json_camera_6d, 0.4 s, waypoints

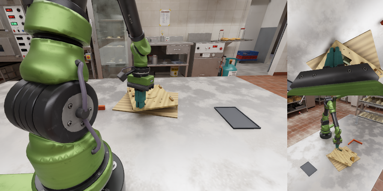R -14 36 546, -2 92 38, -84 -22 49, 5. Camera 314, -1 -90 -43
{"arm": {"position": [-0.014, 0.036, 0.546], "rotation": [-0.542, 0.311, -0.781, -0.840, -0.223, 0.494], "gripper": 0.005}}

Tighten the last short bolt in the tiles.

{"arm": {"position": [-0.016, 0.035, 0.549], "rotation": [-0.767, 0.230, -0.599, -0.641, -0.319, 0.699], "gripper": 0.007}}
